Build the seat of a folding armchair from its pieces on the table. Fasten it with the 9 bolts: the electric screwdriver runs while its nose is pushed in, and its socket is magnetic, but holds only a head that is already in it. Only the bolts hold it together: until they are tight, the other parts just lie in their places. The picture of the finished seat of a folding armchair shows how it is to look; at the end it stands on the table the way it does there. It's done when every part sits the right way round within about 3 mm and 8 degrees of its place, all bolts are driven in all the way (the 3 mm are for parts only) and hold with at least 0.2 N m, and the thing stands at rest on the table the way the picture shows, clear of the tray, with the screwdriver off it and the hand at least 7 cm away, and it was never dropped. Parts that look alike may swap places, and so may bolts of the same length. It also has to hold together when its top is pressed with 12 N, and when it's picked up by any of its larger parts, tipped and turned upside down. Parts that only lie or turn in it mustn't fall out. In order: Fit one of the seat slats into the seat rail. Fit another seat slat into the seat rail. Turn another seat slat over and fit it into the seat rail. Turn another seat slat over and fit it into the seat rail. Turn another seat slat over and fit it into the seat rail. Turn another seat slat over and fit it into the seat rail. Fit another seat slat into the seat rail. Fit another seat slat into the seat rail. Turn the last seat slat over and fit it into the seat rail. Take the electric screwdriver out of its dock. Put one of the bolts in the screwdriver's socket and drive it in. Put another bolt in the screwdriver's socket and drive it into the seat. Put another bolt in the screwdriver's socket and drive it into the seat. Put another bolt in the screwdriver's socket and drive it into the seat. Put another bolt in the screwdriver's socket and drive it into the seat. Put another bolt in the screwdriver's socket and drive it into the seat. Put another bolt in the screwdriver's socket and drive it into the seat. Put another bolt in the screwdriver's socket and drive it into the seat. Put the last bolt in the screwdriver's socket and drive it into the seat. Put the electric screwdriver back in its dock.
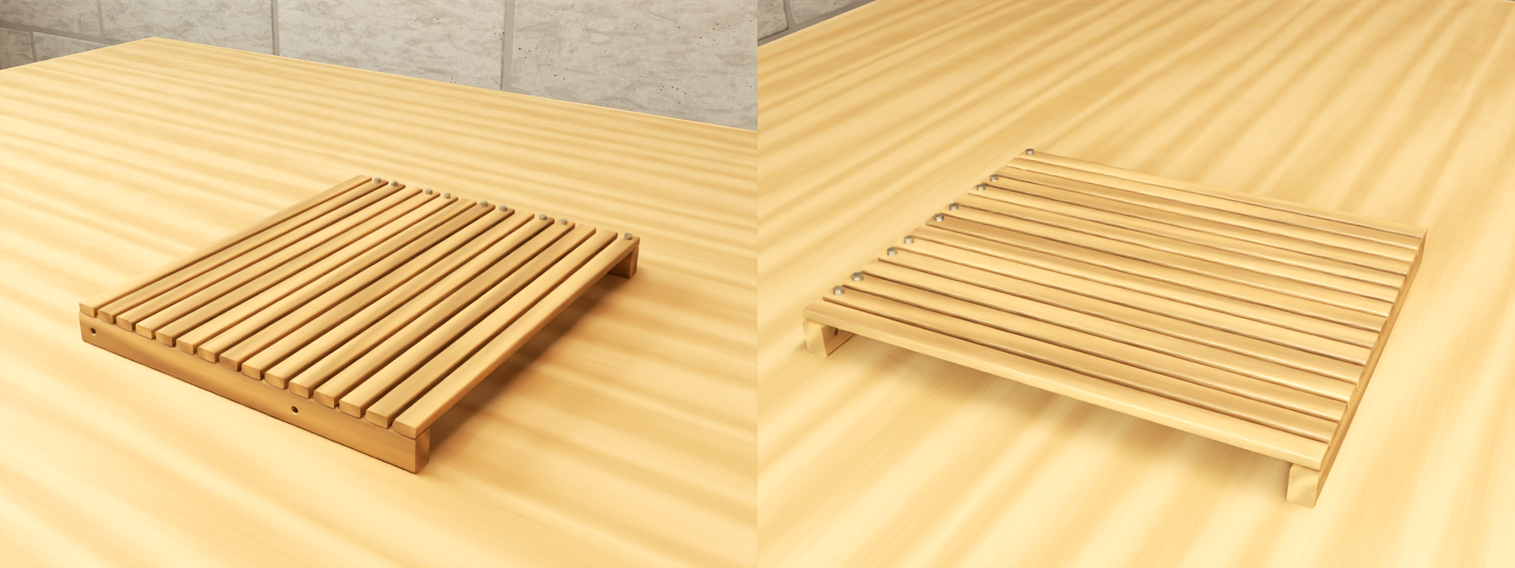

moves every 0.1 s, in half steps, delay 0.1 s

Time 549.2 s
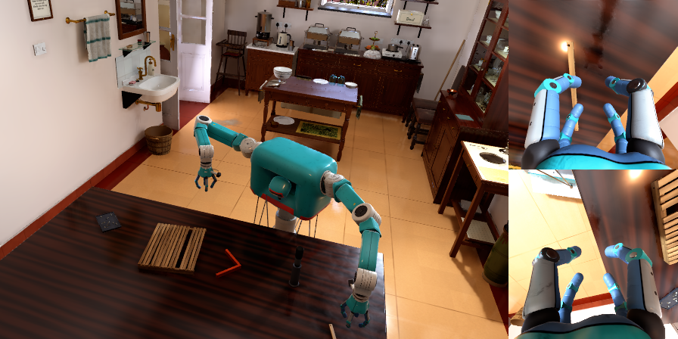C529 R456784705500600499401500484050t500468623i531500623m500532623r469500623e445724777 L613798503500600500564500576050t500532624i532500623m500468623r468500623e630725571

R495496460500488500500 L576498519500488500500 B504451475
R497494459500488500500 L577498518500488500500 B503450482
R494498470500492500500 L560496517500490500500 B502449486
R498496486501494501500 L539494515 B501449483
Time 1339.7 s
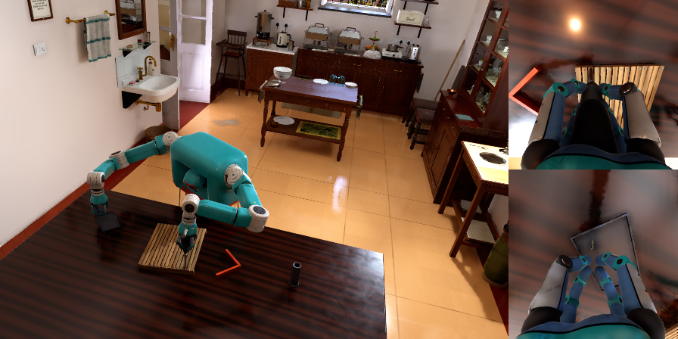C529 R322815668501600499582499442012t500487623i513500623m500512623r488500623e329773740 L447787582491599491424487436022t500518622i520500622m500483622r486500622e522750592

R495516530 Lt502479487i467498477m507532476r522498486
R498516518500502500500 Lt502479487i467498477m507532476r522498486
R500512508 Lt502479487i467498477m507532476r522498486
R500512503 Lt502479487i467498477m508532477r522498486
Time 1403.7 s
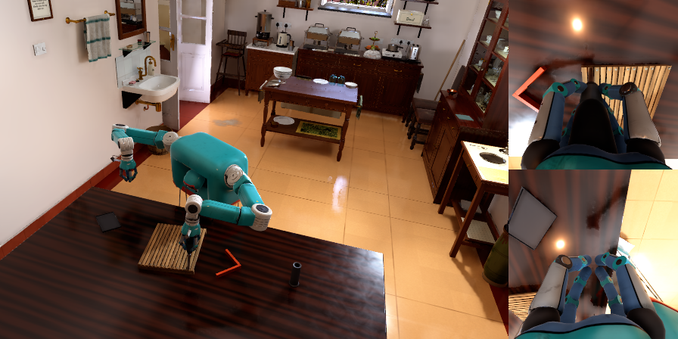C529 R350784708501600499586500552013t500487623i513500623m500513623r487500623e322746773 L451788582492599491424488436023t500519622i520500622m500483622r486500622e525749593

L503512497497500497500t500495498i491500497m500508497r506500497
L503512497497500497500i493500497m500507497r505500498
L502512496497500497500t500496499i494500498m500506498r504500499
L503510494
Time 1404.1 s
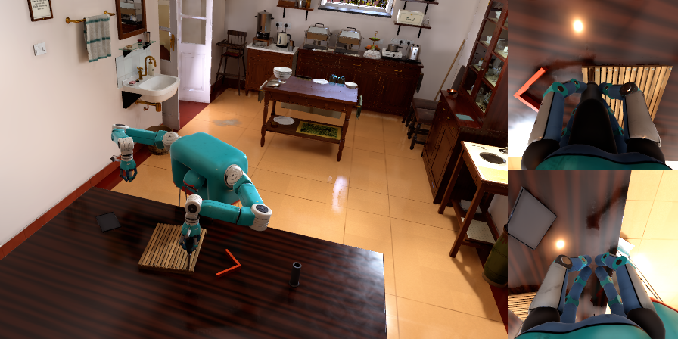C529 R350784708501600499586500552013t500487623i513500623m500513623r487500623e322746773 L451788582493599489424488436024t500519622i520500622m500482622r485500622e525749593

L504512496497498497500i495500499r504500499
Lm500505499
Lt500497499i496500499r504500499
L504512496499500499500
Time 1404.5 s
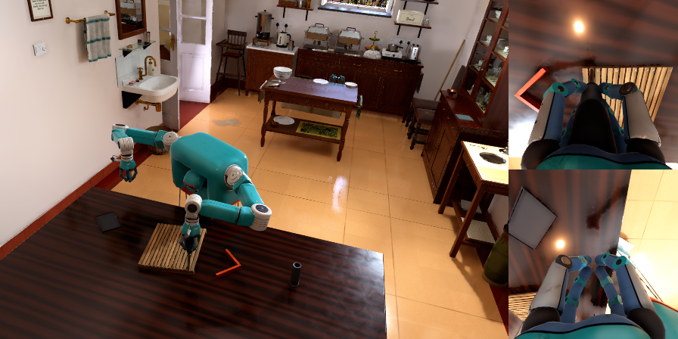C529 R350784708501600499586500552013t500487623i513500623m500513623r487500623e322746773 L451788582493599489424488436025t500519623i520500623m500482623r484500622e525749593

L503512497r503500499
hold
hold
hold
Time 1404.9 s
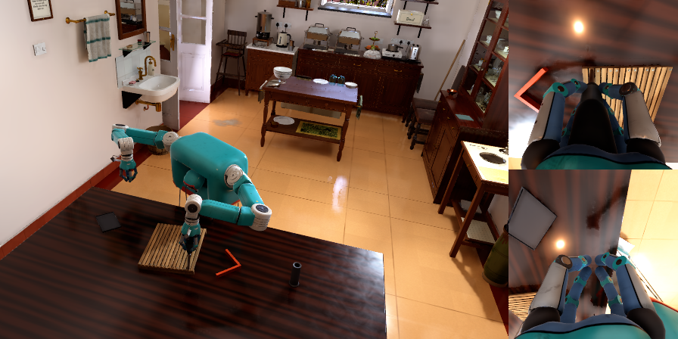C529 R350784708501600499586500552013t500487623i513500623m500513623r487500623e322746773 L451788582493599489424487436025t500520623i520500623m500481623r484500622e525749593

Lt500495498i494500498m500508497r506500497
Lt500488495i484500493m500518491r516500492
Lt500480489i473500484m500528482r526500483
Lt500477486i469500479m500532477r530500478
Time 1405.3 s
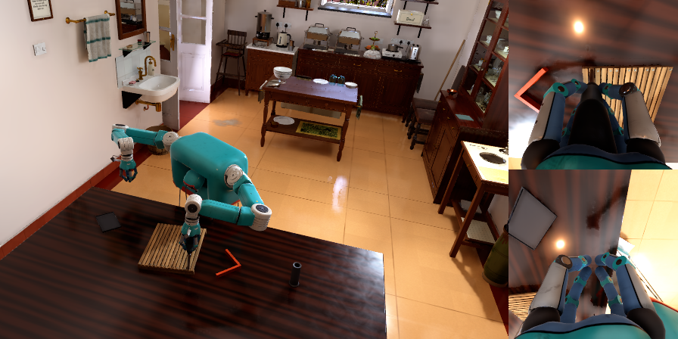C529 R350784708501600499586500552013t500487623i513500623m500513623r487500623e322746773 L451788582493599489424487436023t500519623i519500622m500482622r485500622e525749593

hold
L504504496
L504496496i470500480m499532478
L504496496m499532478
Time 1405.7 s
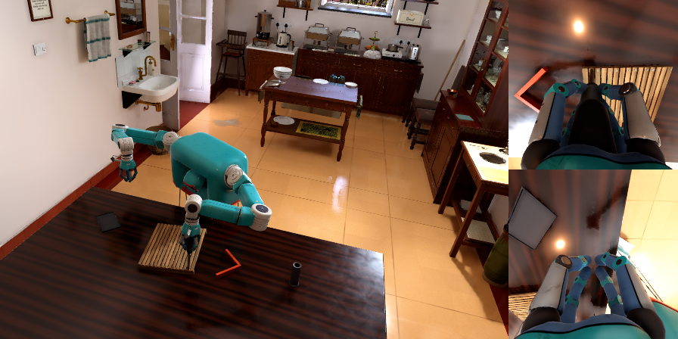C529 R350784708501600499586500552013t500487623i513500623m500513623r487500623e322746773 L451788582493599489424488436022t500518622i519500622m500483622r486500621e525749593

Lm499532478
Lm499532478
Lm499532478
Lm499532478
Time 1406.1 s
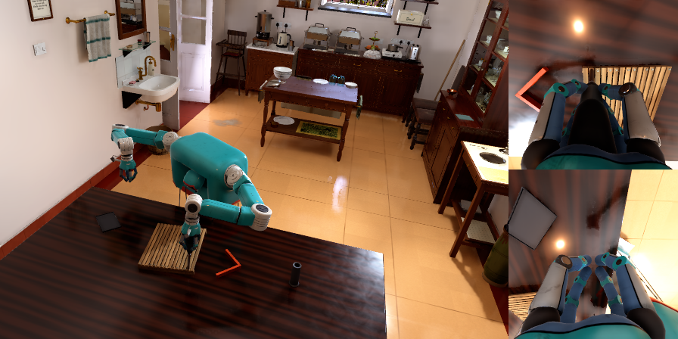C529 R350784708501600500586500552013t500487623i513500623m500513623r487500623e322746773 L451787582493599489424488436022t500518622i519500622m500483622r486500621e525749593

Lm499532478
Lm499532478r529499479
Lm499532478
Li470499480m499532478r529499479
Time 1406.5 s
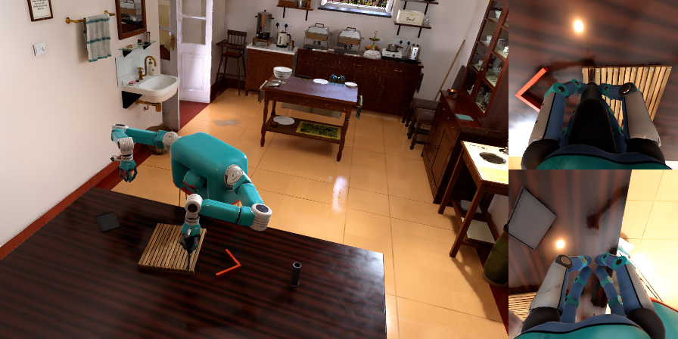C529 R350784708501600499586500552013t500487623i513500623m500513623r487500623e322746773 L451787582493599489424488436022t500518622i519500622m500483622r486500621e525749593

Li470499480m499532478r529499479
Li470499480m499532478r529499479
Li470499480m499532478r529499479
Li470499480m499532478r529499479
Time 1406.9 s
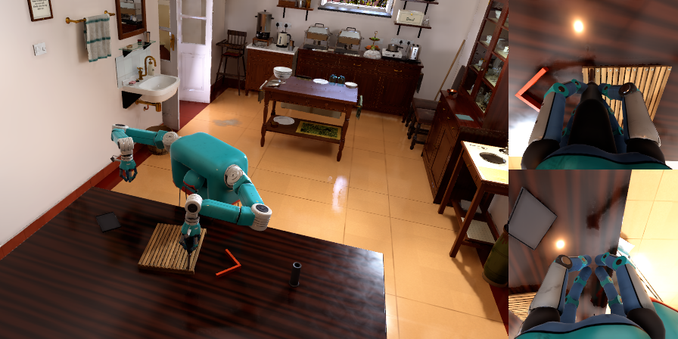C529 R350784708501600500586500552013t500487623i513500623m500513623r487500623e322746773 L451787582493599489424488436022t500518622i519500622m500483622r486500621e525749593

Li470499480m499532478r529499479
Li470499480m499532478r529499479
Li470499480m499532478r529499480
Li470499480m499532478r529499480
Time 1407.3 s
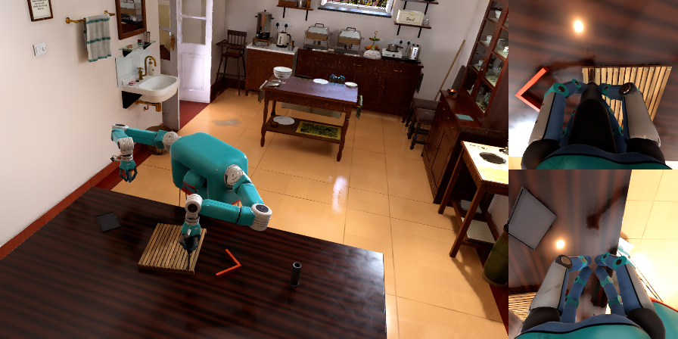C529 R350784708501600500586500552013t500487623i513500623m500513623r487500623e322746773 L451787582493599489424488436022t500518622i519500622m500483622r486500621e525749593

Li470499480m499532478r529499480
Li470499480m499532478r529499480
Li470499480m498532478r529499479
Li470499480m498532478r529499480
Li470499480m498532478r529499480
Li470499480m498532478r529499480
Li470499479m498532477r529499479
Li470499479m498532477r529499479
Li470499480m498532478r529499480
Li470499480m498532478r529499480
Li470499480m498532478r529499480
Li470499479m498532477r529499479
Li470499479m498532477r529499479
Li470499480m498532478r529499480
Li470499480m498532478r529499480
Li470499480m498532478r529499480
Li470499480m498532478r529499480
Li470499480m498532478r529499480
Li470499480m498532478r529499480
Li470498480m498532478r529499480
Li470498480m498532478r529498480
Li470498480m498532478r529498480
Li470498480m498532478r529498480
Li470498480m498532478r529498480
Li470498480m498532478r529498480
Li470498480m497532478r529498480
Li470498480m497532478r529498480
Li470498480m497532478r529498480
Li470498480m497532477r529498480
Li470498480m497532477r529498480
Li470498480m497532477r529498480
Li470498480m497532477r529498480
Li470498480m497532477r529498480
Li470498480m497532477r529498480
Li470498480m497532477r529498480
Li470498480m497532477r529498479
Lt499478486i470498480m497532477r529498479
Lt499478486i470498480m497532477r529498480
Lt499478486i470498480m497532477r529498480
Lt499478486i470498480m497532477r529498479
Lt499478486i470498480m497532477r529498479
Lt499478486i470498480m497532477r529498479
Lt499478486i470498480m497532477r529498479
Lt499478486i470498480m497532477r529498479
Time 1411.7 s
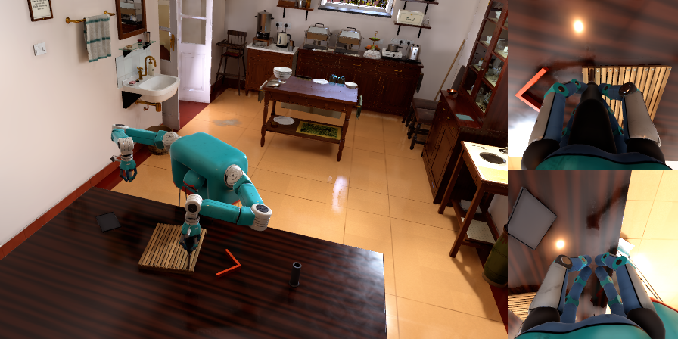C529 R350784708501600500586500552013t500487623i513500623m500513623r487500623e322746773 L451787582493599489424488436022t500518622i519500622m500483622r486500622e525749593

Lt499478486i470498480m497532477r529498479
Lt499478486i470498480m497532477r529498479
Lt499478486i470498480m497532477r529498479
Lt499478486i470498480m497532477r529498479
Lt499478486i470498480m497532477r529498479
Li470498481m497532477r529498480
Lt499478486i470498480m497532476r529498479
Li470498480m497532476r529498479
Li470498480m497532476r529498479
Li470498481m497532477r529498480
Li470498481m497532477r529498480
Li470498480m497532476r529498479
Li470498480m497532476r529498479
Li470498480m497532476r529498479
Li470498480m497532476r529498479
Li470498480m497532476r529498479
Li470498480m497532476r529498479
Li470498480m497532476r529498479
Li470498480m497533476r529498479
Li470498480m497533476r529498479
Lt499478487i470498481m497532477r529498479
Lt499478487i470498481m497532477r529498479
Li471498480m497533476r529498479
Li471498480m497533476r529498479
Li471497480m497532476r529498479
Lt499478487i471497481m497532477r529498479
Lt499478487i471497481m497532477r529498479
Lt499478487i471497481m497533476r529498479
Lt499478487i471497481m497533476r529498479
Lt499478487i471497481m497533477r529498479
Lt499478487i471497481m496532477r529497479
Lt499478487i471497481m496532477r529497479
Lt499478487i471497481m496532477r529497479
Lt499478487i471497481m496533476r529497479
Lt499478487i471497481m496533476r529497479
Lt499478487i471497481m496532477r529497479
Lt499478487i471497481m496532477r529497479
Lt499479487i471497481m496532477r529497479
Lt499479487i471497481m496533476r529497479
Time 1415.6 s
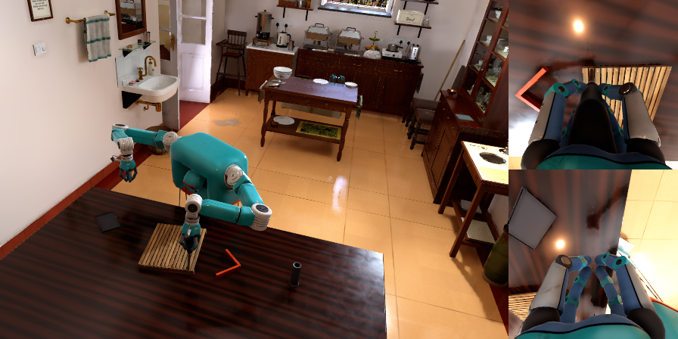C529 R350784708501600500586500552013t500487623i513500623m500513623r487500623e322746773 L451787582493599489424488436022t500518622i519500622m500483622r486500622e525749593

Lt499479487i471497481m496533476r529497479
Lt499479487i471497481m496532477r529497479
L503500497t499479487i471497481m496532477r529497479
Lt499479487i471497481m496533476r529497479
Lt499479487i471497481m496533476r529497479
Lt499479487i471497481m496532476r529497479
Lt499479487i471497481m496532477r529497479
Lt499479487i471497481m496532476r529497479
Lt499479487i471497481m496533476r529497479
Lt499479487i471497481m496533476r529497479
Lt499479487i471497481m496532476r529497479
Lt499479487i471497481m496532477r529497479
Lt499479487i471497481m496533476r529497479
Lt499479487i471497481m496533476r530497479
Lt499479487i471497481m496532476r530497479
Lt499479487i471497482m496532477r530497479
Lt499479487i471497481m496533476r529497479
Lt499479487i471497481m496533476r530497479
Lt499479487i471497481m496533476r530497479
Lt499479487i471497481m496532476r530497479
Lt499479487i471497481m496533476r530497478
Lt499479487i471497481m496533476r530497478
Lt499479487i471497481m496533476r530497478
Lt499479487i471497481m496533476r530497478
Lt499479487i471497481m496533476r530497478
Lt499479487i471497481m496533476r530497478
Lt499479487i471497481m496533476r530497478
Lt499479487i471497481m496533476r530497478
Lt499479487i471497481m496533476r530497478
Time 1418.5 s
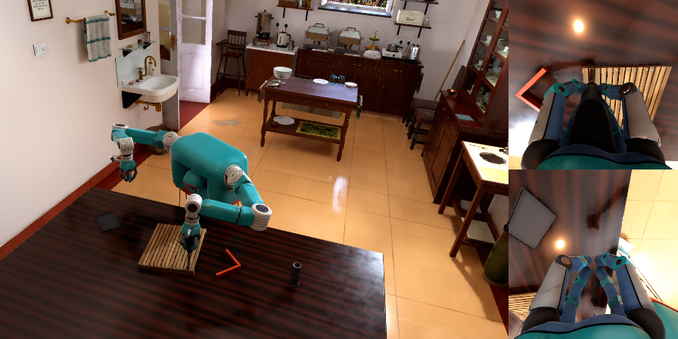C529 R350784708501600500586500552013t500487623i513500623m500513623r487500623e322746773 L451787582493599489424488436022t500518622i519500622m500483622r486500622e525749593

Lt499479487i471497481m496533476r530497478
Lt499479487i471497481m496533476r530497478
Lt499479487i471497481m496533476r530497478
Lt499479487i471497481m496533476r530497478
Lt499479487i471497481m496533476r530497478
Lt499479487i471497481m496533476r530497478
Lt499479487i471497481m496533476r530497478
Lt499479487i471497481m496533476r530497478
Lt499479487i471497481m496533476r530497478
Lt499479487i472497481m496533476r530497478
Lt499479487i472497481m496533476r530497478
Lt499479487i472497481m496533476r530497478
Lt499479487i472497481m496533476r530497478
Lt499479487i472497482m496533476r530497478
Lt499479487i472497482m496533476r530497478
Lt499479487i472497482m496533476r530497478
Lt499479487i472497482m496533476r530497478
Lt499479487i472497482m496533476r530497478
Lt499479487i472497482m496533476r530497478
Lt499479487i472497482m496533476r530497478
Lt499479487i472496482m496533476r530497478
Lt499479487i472496482m496533476r530497478
Lt499479487i472496482m496533476r530497478
Lt499479487i472496482m496533476r530497478
Lt499479487i472496482m496533476r530497478
Lt499479487i472496482m495533476r530497478
Lt499479487i472496482m495533476r530497478
Lt499479487i472496482m495533476r530497478
Lt499479487i472496482m495533476r530497478
Lt499479487i472496482m495533476r530497478
Lt499479487i472496482m495533476r530497478
Lt499479487i472496482m495533476r530497478
Lt499479487i472496482m495533476r530497478
L509502497497498503500t499479487i472496482m495533476r530497478
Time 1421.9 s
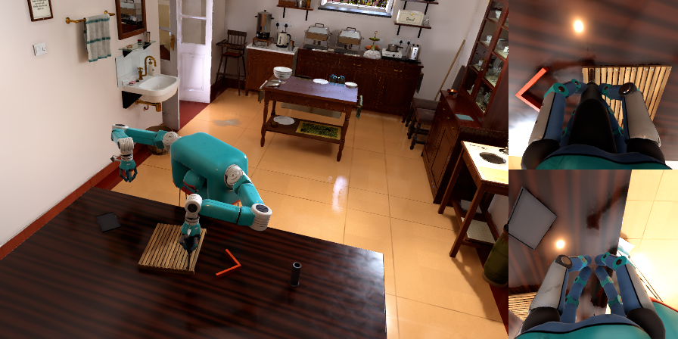C529 R350784708501600500586500552013t500487623i513500623m500513623r487500623e322746773 L451787582493599489424488436022t500518622i519500622m500483622r486500622e525749593

L520502498498498513500t499479487i472496482m495533476r530497478
L530504497498500521500t499479487i472496482m495533476r530497478
L540506495499500528500t499479487i472496482m495533476r530497478
L543508496500498533500t499479488i472496482m495533476r530497478
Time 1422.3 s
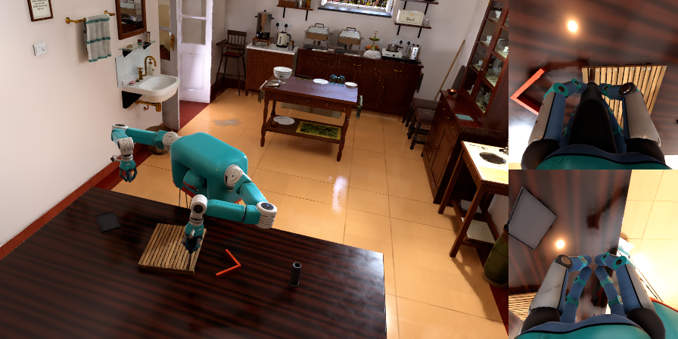C529 R350784708501600500586500552013t500487623i513500623m500513623r487500623e322746773 L454787582484598490426481436022t500518622i519500622m500483622r486500622e533747596

L544510497500498533500t499479487i472496482m495533476r530497478
L540512498501500530500t499479488i472496482m495533476r530497478
L534510498499500525500t499479487i472496482m495533476r530496478
L524504496500500517500t499479487i472496482m495533475r530497478
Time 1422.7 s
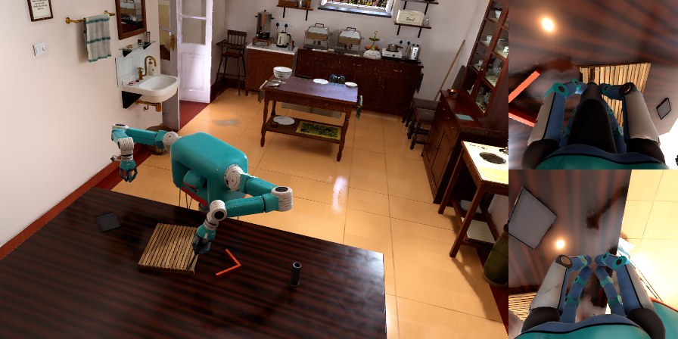C529 R350784708501600500586500552013t500487623i513500623m500513623r487500623e322746773 L461789582463592491432466435022t500518622i519500622m500483622r486500622e550730610

L513496496498500507500t499479487i472496482m495533476r530496478
L504484496499498501500t499479487i472496482m495533475r530496478
L503466497t499479487i472496481m495532476r530496478e497474511
L512454492499498496500t499479487i471496481m495534474r529496478
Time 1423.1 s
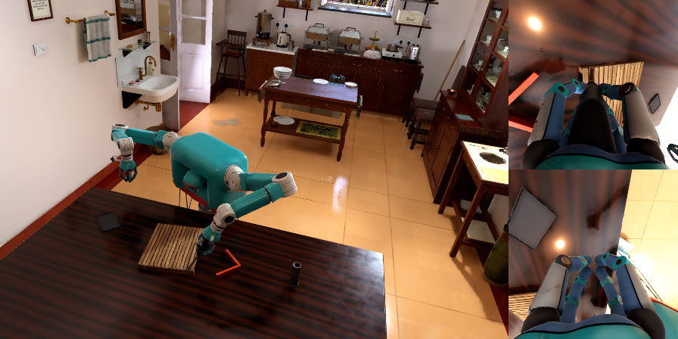C529 R350784708501600500586500552013t500487623i513500623m500513623r487500623e322746773 L464789581453588492436459435022t500518622i520500622m500483622r486500622e551719616

L525454482502498490500t499479488i471496482m495534475r529496479
L541456464502498484500t499479488i471496482m495534475r529496479
L555454451505498479500t499479487i471496481m495533475r529496478
L565450444506496475500t499479487i471496481m495533475r529496478
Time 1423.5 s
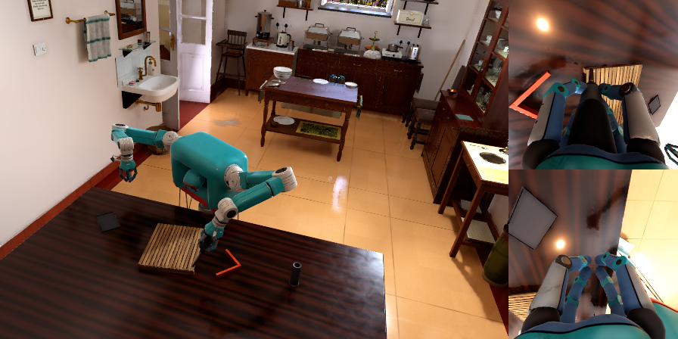C529 R350784708501600500586500552013t500487623i513500623m500513623r487500623e322745773 L469780577459591492434464434022t500518622i520500622m500483622r486500622e551714619

L568450441505496473500t499479487i471496481m495533475r529496478
L570450440504496472500t499479487i471496481m496533475r529496478
L572450440505496470500t499479487i471496481m496533475r529496479
L574450438506494472500t499479487i471496481m496533475r529496479
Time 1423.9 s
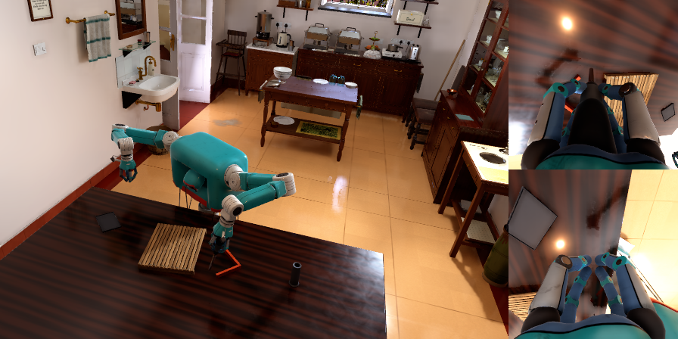C529 R350784708501600499586500552013t500487623i513500623m500513623r487500623e322745773 L484770564477597495430480431022t500518622i520500622m500483622r486500622e551722614

L567452440505494473500t499479488i471496482m496533475r529496479e460550452
L552456453503496477500t499479487i471496481m496533474r529496479
L539468469502498482500t499479487i471496481m496533474r529496479e469496479
L525484482502498487500t499479487i471496481m496533474r528496479
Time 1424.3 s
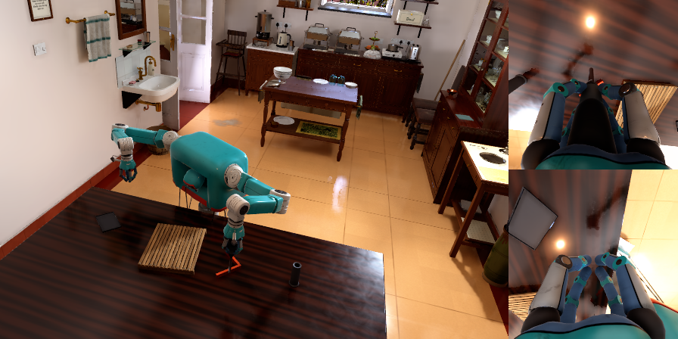C529 R350784708501600499586500552013t500487623i513500623m500513623r487500623e322745773 L498761552495600499431496428022t500518622i520500622m500483622r487500622e544735604

L512488492t499479487i470496481m496533475r528496479
Lt499479487i470496481m496533475r528496479
Lt499479488i470496481m496533475r528496480
Lt499479488i470496481m496533475r528496480
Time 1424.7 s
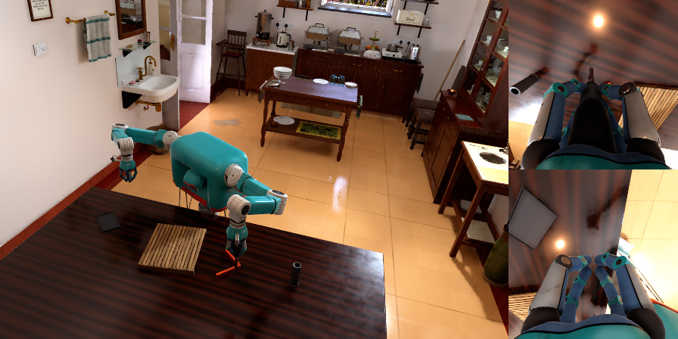C529 R350784708501600500586500552013t500487623i513500623m500513623r487500623e322745773 L502759549501600500431500427022t500518622i520500622m500483622r487500622e542734602

Lt499479488i470496481m496533475r528496480
Lt499479488i470496481m496533475r528496480
Lt499479488i470496481m496533475r528496480 B500500502
R503496494500498500500 L513496505500498500500t499479488i470496481m496533475r528496480 B499500512
R505496479500494500500 L535494511500494500500t499479488i470496481m496533475r528496480 B498500529
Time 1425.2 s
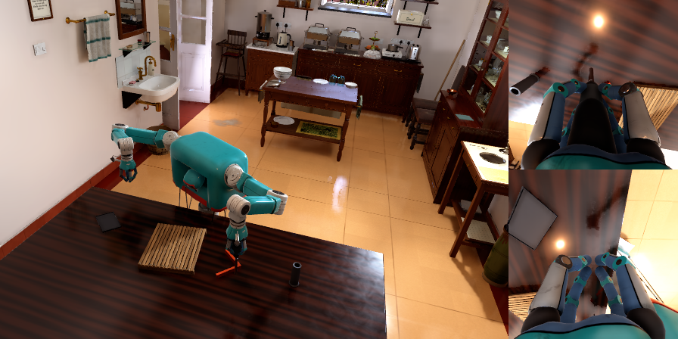C529 R350784707501600500585500552013t500487623i513500623m500513623r487500623e322745773 L502759549501600500432500427022t500518622i520500622m500483622r487500622e542734602

R510496463500490500500 L566492520499490501500t499479487i470496480m496533475r528496479 B496500545
R515496455500488500500 L580494526499488501500t499479487i470496480m496533475r528496480 B495502556
R517496457500488500500 L574494526500488500500t499479487i470496480m496533475r528496480e532426569 B495504565
R517498462500490500500 L560494523500490500500t499479487i470496480m496533475r528496480 B495505571
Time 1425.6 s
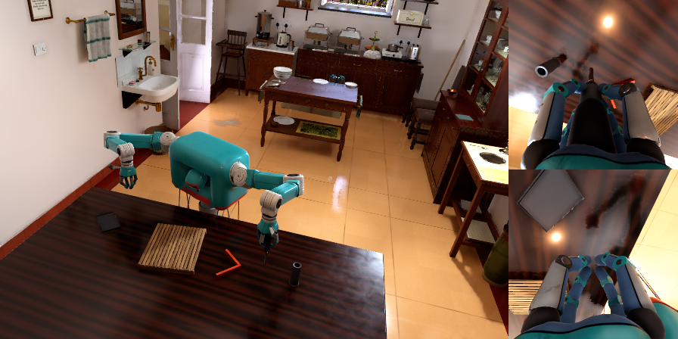C529 R357784688501600500573499568013t500487623i513500623m500513623r487500623e318747751 L538759564501600499448500415022t500518622i520500622m500484622r487500621e562725625

R518498469500494500500 L546496517500494500500t499479487i470496480m496533475r527496480 B495506572
R515496486499496501500 L528494512500496500500t499479487i470496480m496533475r527496480e504492516 B495509568
R506498500499500501500 L503496494500500500500t499479487i470496480m496533475r527496480 B495511557
R495498513500506500500 L479496475500506500500t499479487i469496480m496533475r527496480 B495512545
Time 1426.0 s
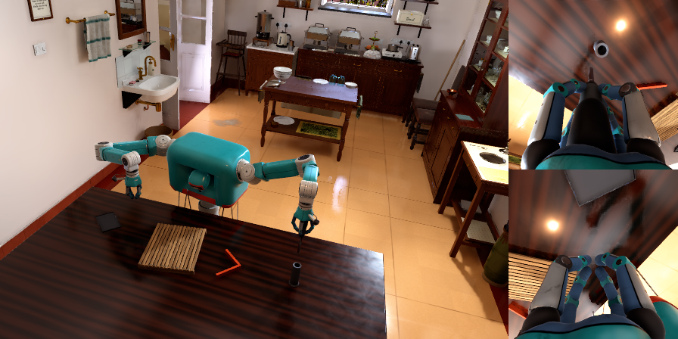C529 R369784666501600500555500584013t500487623i513500623m500513623r487500623e318748717 L575759589501600499470500405021t500518622i520500622m500484622r487500621e580717657

R487496526500510500500 L463494464500510500500t499479487i469496479m496533475r527496480 B496514529
R479498536500512500500 L448496453500512500500t499479487i469496479m496533475r527496480 B497515513
R478498538500512500500 L442498447500512497500t499479488i469496480m496533476r527496481
R482498533500510500500 L449496458500510497500t499479488i469496480m496532476r527496481
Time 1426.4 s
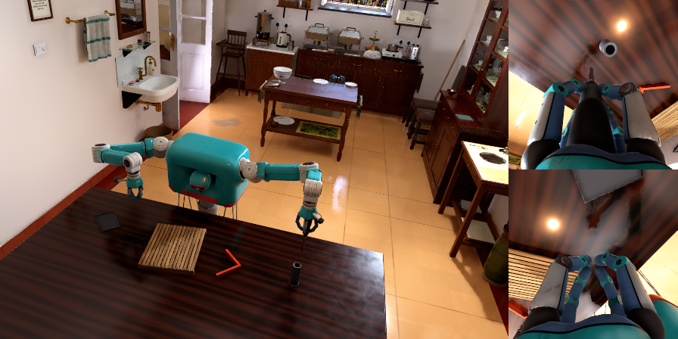C529 R370784665500600500554500584013t500487623i513500623m500513623r487500623e316748710 L577759590500600500470500405021t500518622i520500622m500484622r487500621e585726659

R489496524500506500500 L468492475500506500500i469496480m496532476r527496481
R495496513500504500500 L486494488t499479487i469496479m496532475r527496480
R497496506 L494496497500502500500t499479487i469496479m496532475r527496481
L497496500t499479487i469496479m496532475r526496481
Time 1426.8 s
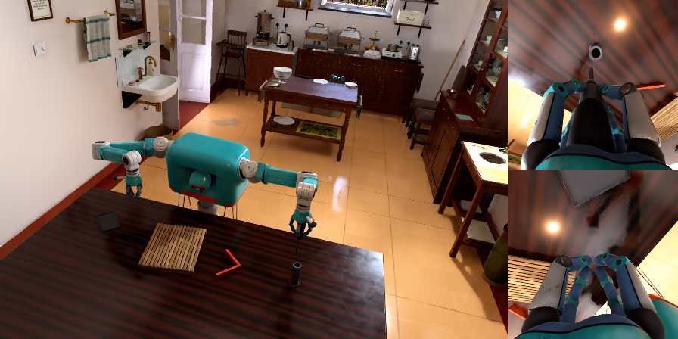C529 R368784670500600500559500581013t500487623i513500623m500513623r487500623e314747716 L569759583501600500465500406021t500518622i520500622m500484622r487500622e581733649

R500496503 Lt499479487i469496479m497532475r526496481
Lt499479487i469496479m497532475r526496481
Lt499479487i469496479m497532476r526496481
Lt499479487i469496479m497532476r526496481 B500500500
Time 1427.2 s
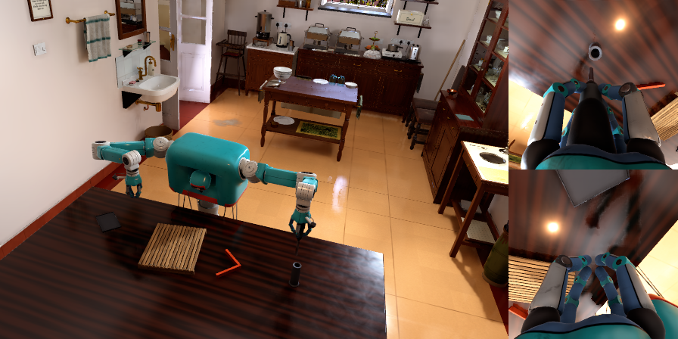C529 R368784671500600500559500581013t500487623i513500623m500513623r487500623e314746717 L569759583501600500465501406021t500518622i520500622m500484622r487500622e581733648

Lt499479487i469496479m497532476r526496481
R500498500 L500496500i469496479m497532476r526496482
Li469496479m497532476r526496482
Li468496479m497532476r526496482
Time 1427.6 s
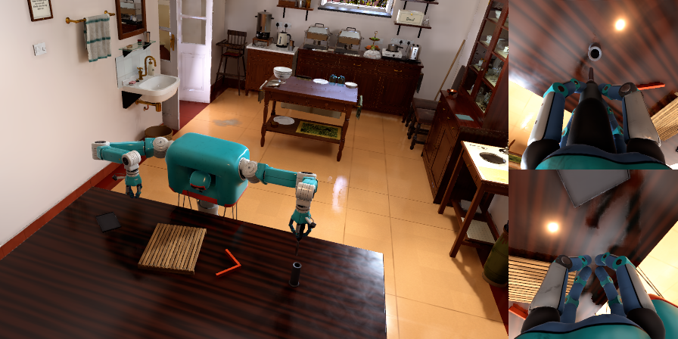C529 R367784670500600500559500581013t500487623i513500623m500513623r487500623e314746716 L569759582501600500465501406021t500518622i520500622m500484622r487500622e581733648

Li468496479m497532476r526496482
Li468496479m497532476r526496482
Lt499479487i468496478m497532476r526496481
Lt499479487i468496478m497532476r526496482
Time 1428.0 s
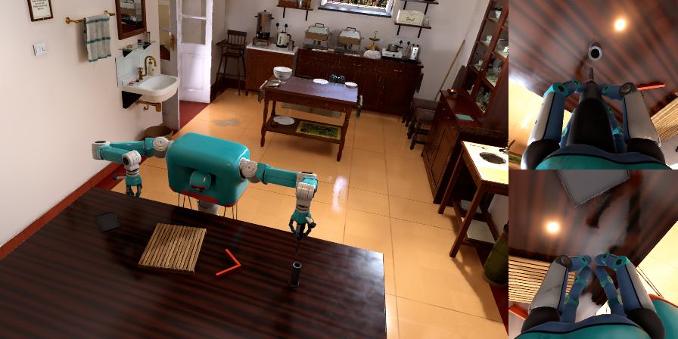C529 R368784671500600500559500581013t500487623i513500623m500513623r487500623e314746717 L569759583501600500465500406021t500518622i520500622m500484622r487500622e581733648

Lt499479487i468496478m497532476r526496482
Lt499479487i468496478m497532476r526496482
Lt499479487i468496478m497532476r526496482
Lt499479487i468496478m497532476r526496482
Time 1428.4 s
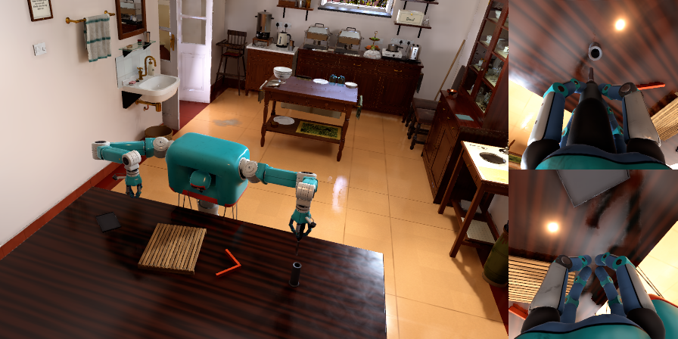C529 R368784671500600500559500581013t500487623i513500623m500513623r487500623e314746717 L569759583501600500465500406021t500518622i520500622m500484622r487500622e581733648

Lt499479487i468496478m497532476r526496482
Lt499479487i468496478m497532476r526496482
Lt499479487i468496478m497532476r526496482
Lt499479487i468496478m497532476r526496482
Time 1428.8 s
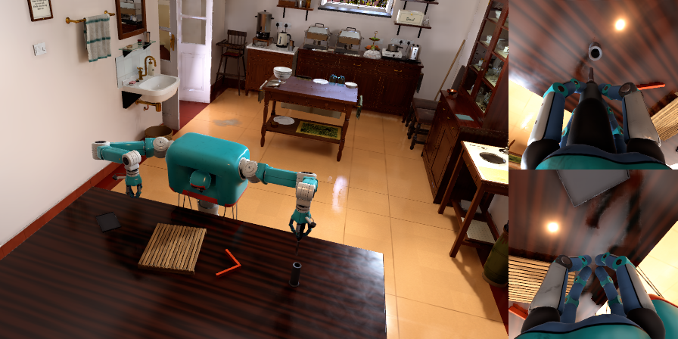C529 R368784671500600500559500581013t500487623i513500623m500513623r487500623e314746717 L569759583501600500465500406021t500518622i520500622m500484622r487500622e581733648

Li468496478m497532476r525496482
Li468496477m497532476r525496482
Li468496477m497532476r525496482
Li468496477m497532476r525496482
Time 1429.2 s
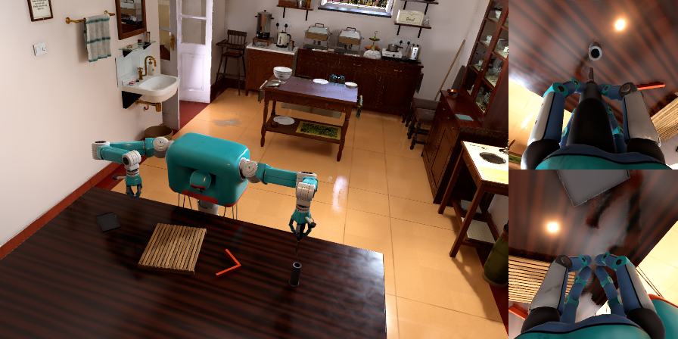C529 R368784671500600500559500581013t500487623i513500623m500513623r487500623e314746717 L569759583501600500465500406021t500518622i520500622m500484622r487500622e581733648

Li468496477m497532476r525496482
Li468496477m498532476r525496482
Li468496477m498532476r525496482
Li468496477m498532476r525496482
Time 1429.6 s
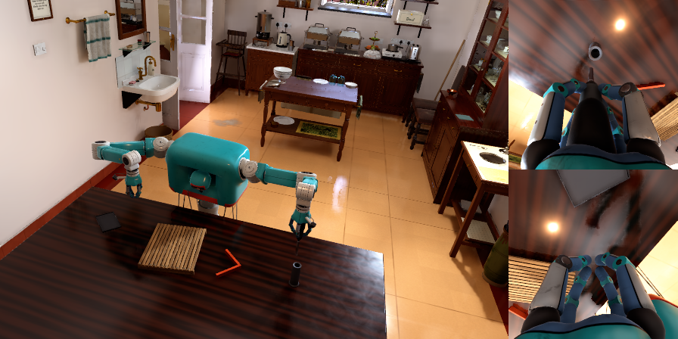C529 R368784671500600500559500581013t500487623i513500623m500513623r487500623e314746717 L569759583501600500465500406021t500518622i520500622m500484622r487500622e581733648

Li468496477m498532476r525496482
Li467496477m498532477r525496483
Li467496477m498532477r525496483
Li467496477m498532477r525496483
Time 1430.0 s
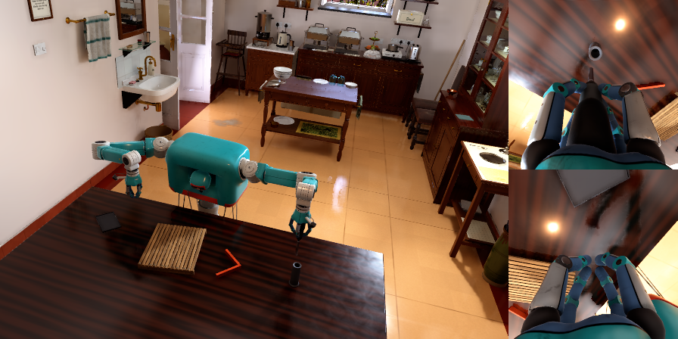C529 R368784671500600500559500581013t500487623i513500623m500513623r487500623e314746717 L569759583501600500465500406021t500518622i520500622m500484622r487500622e581733648

Li467496477m498532477r525496483
Li467496477m498532477r525496483
Li467496477m498532477r525496483
Li467496477m498532477r525496483
Li467496477m498532477r525496483
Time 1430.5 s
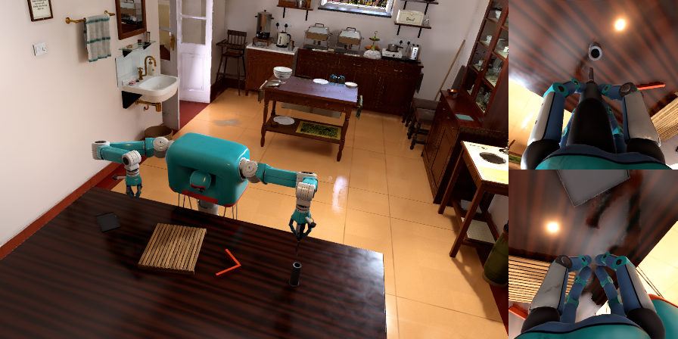C529 R368784671500600500559500581013t500487623i513500623m500513623r487500623e314746717 L569759583501600500465500406021t500518622i520500622m500484622r487500622e581733648

Li467496477m498532477r525496483
L503498492497500500500i467496477m498532477r525496483
L506502472494500503500i467496477m498532477r525496483e489502486
L508508462494500503500i467496476m498532477r525496483
L505512465493500501500i467496476m498532477r525496483
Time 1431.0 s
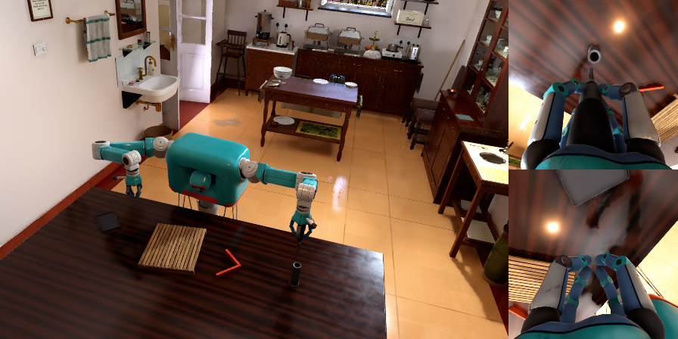C529 R368784671500600500559500581013t500487623i513500623m500513623r487500623e314747717 L569760580500600498465498406021t500518622i520500622m500484622r487500622e580734647

L503518477i467496476m498532477r525496483
L503522494i467496476m498532477r525496483
L500526503i467496476m498532477r524496483
L498528504i467496476m498532477r524496483
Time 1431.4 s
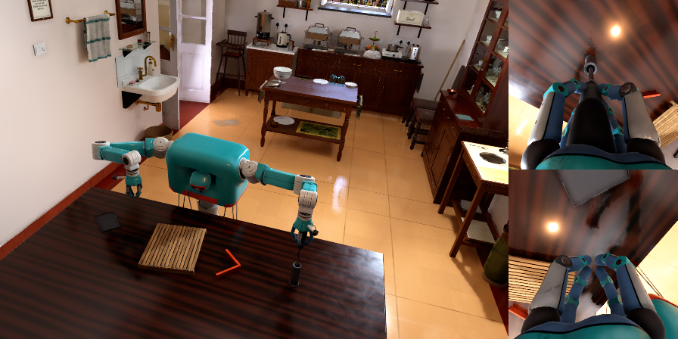C529 R368784671500600500559500581013t500487623i513500623m500513623r487500623e314747717 L570765574500600495465496407021t500518622i520500622m500484622r487500622e578736644

L500538503i467496476m498532477r524496484
L501550501i467496476m499532477r524496484
L503556503i467496476m499532477r524496484
L501556504i467496476m499532477r524496484
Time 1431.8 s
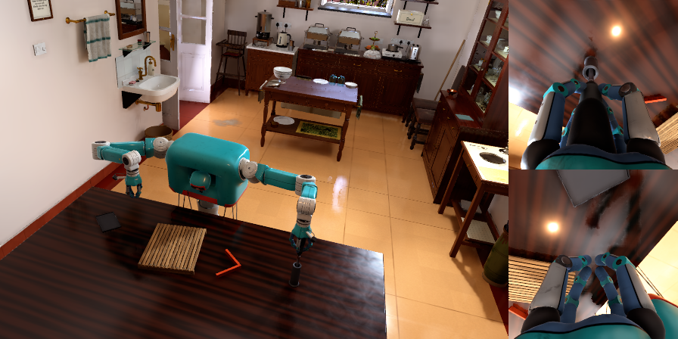C529 R368784671500600500559500581013t500487623i513500623m500513623r487500623e314747717 L570775574500600495465495407021t500518622i520500622m500484622r487500622e581738647

L500550503i467496476m499531477r524496484
L497542503i467496476m499531477r524496484
L499526501i467496476m499531477r524496484
L500508503i467496476m499531477r524496484
